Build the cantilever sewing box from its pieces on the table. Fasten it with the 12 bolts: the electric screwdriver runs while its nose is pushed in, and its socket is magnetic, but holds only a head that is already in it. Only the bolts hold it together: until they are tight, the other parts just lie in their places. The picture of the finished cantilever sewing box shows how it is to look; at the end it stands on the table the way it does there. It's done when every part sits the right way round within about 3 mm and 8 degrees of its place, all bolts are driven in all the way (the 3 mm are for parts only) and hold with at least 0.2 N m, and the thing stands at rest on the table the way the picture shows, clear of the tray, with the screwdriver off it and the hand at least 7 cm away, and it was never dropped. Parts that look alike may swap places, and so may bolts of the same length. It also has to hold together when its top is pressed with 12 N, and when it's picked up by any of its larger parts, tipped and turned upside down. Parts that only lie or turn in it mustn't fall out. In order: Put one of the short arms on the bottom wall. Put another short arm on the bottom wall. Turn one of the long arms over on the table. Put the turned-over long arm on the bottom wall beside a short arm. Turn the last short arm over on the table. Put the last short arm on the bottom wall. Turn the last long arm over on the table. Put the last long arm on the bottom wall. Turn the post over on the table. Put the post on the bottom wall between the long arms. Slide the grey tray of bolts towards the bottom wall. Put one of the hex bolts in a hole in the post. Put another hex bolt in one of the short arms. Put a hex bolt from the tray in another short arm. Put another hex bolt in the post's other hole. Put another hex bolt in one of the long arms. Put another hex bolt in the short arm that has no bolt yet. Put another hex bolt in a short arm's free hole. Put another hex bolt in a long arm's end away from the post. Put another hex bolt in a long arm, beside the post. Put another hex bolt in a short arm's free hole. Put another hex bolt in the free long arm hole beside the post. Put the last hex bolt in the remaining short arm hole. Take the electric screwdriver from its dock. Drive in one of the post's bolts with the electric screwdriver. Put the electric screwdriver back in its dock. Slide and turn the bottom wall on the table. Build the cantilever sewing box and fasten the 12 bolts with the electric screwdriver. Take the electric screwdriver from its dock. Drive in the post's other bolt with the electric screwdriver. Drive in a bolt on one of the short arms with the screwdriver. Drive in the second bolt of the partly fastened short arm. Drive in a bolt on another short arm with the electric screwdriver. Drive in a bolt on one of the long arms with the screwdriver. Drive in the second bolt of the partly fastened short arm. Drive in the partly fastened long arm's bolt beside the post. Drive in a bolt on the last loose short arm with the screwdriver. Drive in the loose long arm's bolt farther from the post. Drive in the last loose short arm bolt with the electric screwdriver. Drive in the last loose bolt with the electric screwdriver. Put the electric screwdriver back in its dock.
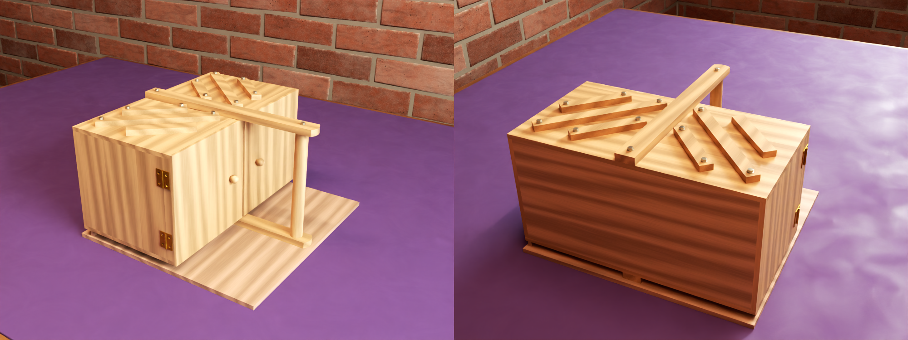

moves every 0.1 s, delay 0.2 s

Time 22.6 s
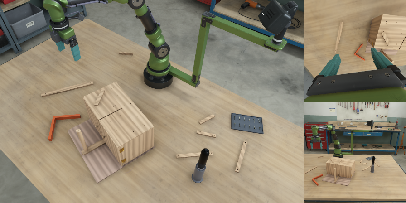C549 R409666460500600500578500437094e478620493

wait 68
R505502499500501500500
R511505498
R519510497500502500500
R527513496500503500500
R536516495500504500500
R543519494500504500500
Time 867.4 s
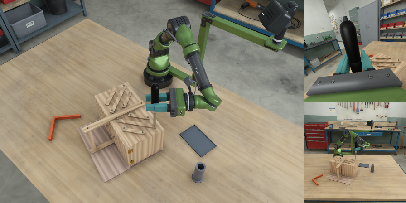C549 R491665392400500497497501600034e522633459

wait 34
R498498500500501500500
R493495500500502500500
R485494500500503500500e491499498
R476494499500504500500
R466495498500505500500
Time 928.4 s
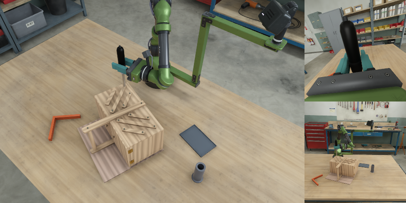C549 R458669451412501547547500588034e506618482

hold
hold
R500502500
hold
hold
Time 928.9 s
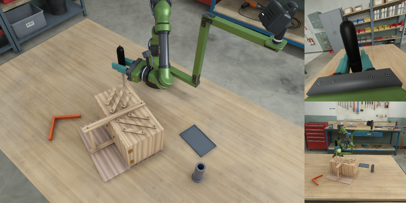C549 R458669451412501547547500588034e506618482

R500503500
hold
hold
hold
R500503501
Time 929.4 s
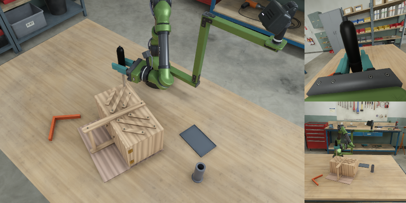C549 R458669451412500547547500588034e506618482

hold
hold
hold
hold
hold
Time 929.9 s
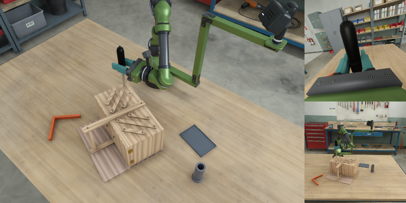C549 R458669451412501547547500588034e506618482

hold
hold
hold
hold
R500503501
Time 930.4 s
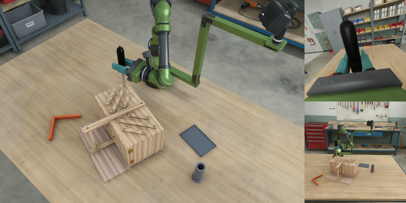C549 R458670451412501547547500588034e506618482

hold
hold
hold
R500502500
hold
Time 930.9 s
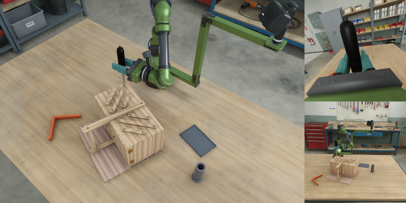C549 R458670451412501547547500588034e506618482

hold
R500503500
hold
hold
hold
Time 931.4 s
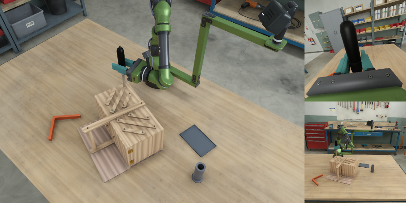C549 R458670451412501547547500588034e506618482

hold
hold
hold
hold
hold
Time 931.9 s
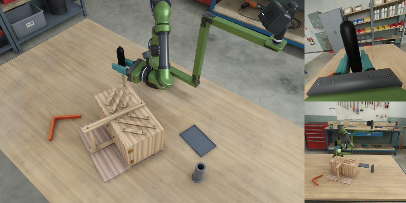C549 R458670451412501547547500588034e506618482

hold
hold
R500502500
R500499500
R500496501
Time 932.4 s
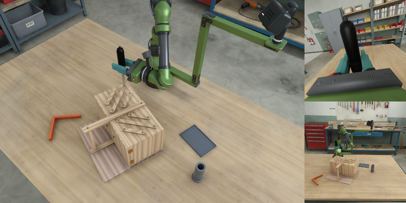C549 R458670451412501547547500588034e506618482

R500492501
R500490501
R500490500
R500493499
hold
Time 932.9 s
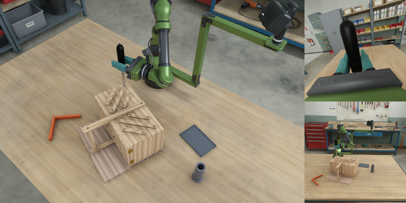C549 R458666451412500548548500588034e506618484

hold
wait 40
R500498497500499500500
R500495493500498500500
R501493484500497500500
R501493474500495500500
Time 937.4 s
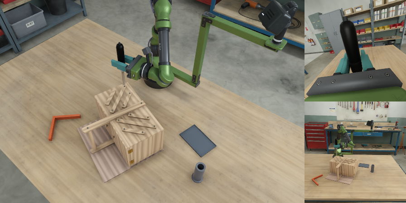C549 R458664449411500546546500589034e506617485

R501495464500494500500
R502498457500493500500
R502501457500493500500e499510475
R502504462500493500500
R500505471500495500500
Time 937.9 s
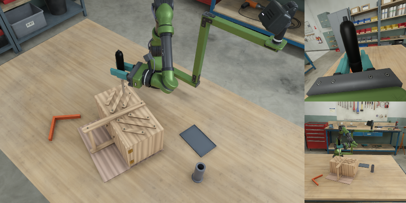C549 R459662432407500538538500593034e507620477

R499505481500496500500
R499504490
R499504496
R500504499
R500503500
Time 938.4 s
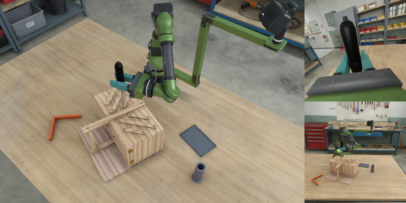C549 R459665421405501531531500595034e507624468

R500502500
hold
R501501501
hold
R501501501
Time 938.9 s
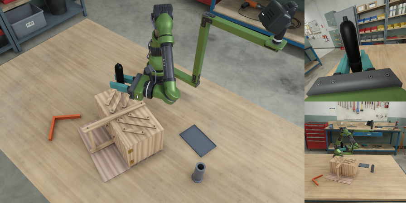C549 R459667421405500532532500595034e507625468

R501501501
R501502501
R501503501
R501504501
R501504501
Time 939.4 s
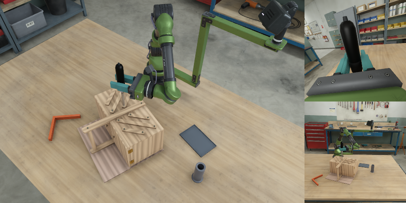C549 R459667421405500531531501595034e507625468

hold
R500503500501500499500
hold
hold
hold
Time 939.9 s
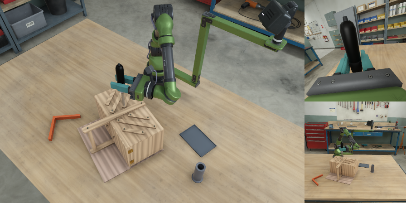C549 R459667421405500531531501595034e507625468

hold
hold
hold
hold
hold
hold
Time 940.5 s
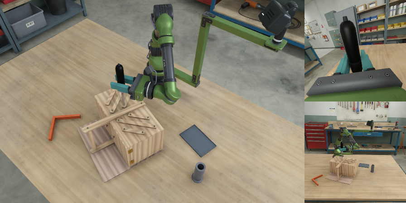C549 R459667421405500531531500595034e507625468

hold
R500503500
hold
R500504500
R500504500
R500504500
hold
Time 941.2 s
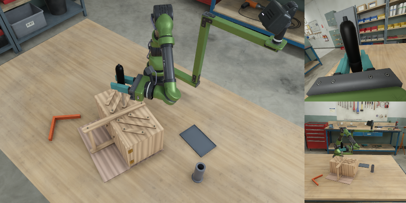C549 R459668421405500531531500595034e507625467

hold
hold
hold
R500503500
hold
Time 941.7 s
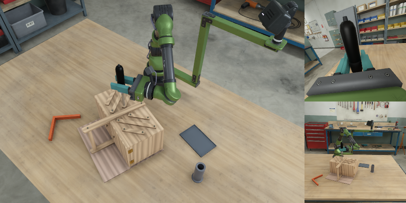C549 R459668421405500531531500595034e507625467

R500503500
hold
R500504500
hold
hold
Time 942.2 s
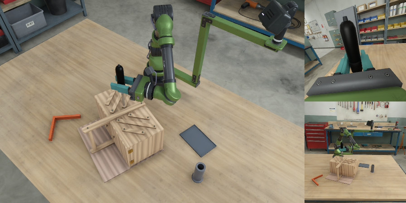C549 R459668421405500531531500595034e507625467

hold
hold
hold
hold
hold
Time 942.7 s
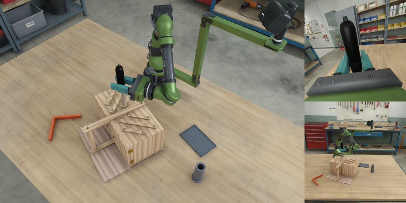C549 R459669421405501531531500595034e507625467

R501503500
hold
hold
R500503500
hold
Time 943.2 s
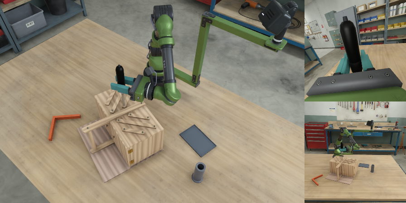C549 R459669421405500531531500595034e507625467

R500503500
hold
R500504500
hold
hold
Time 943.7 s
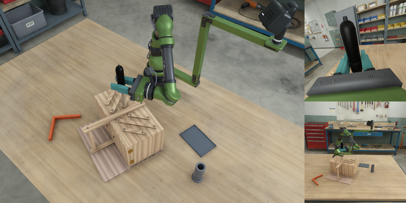C549 R459669421405500531531500595034e507625467

hold
hold
hold
hold
hold
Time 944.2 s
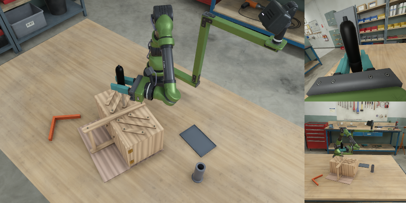C549 R459669421405500531531500595034e507625467

hold
hold
hold
R500503500
hold
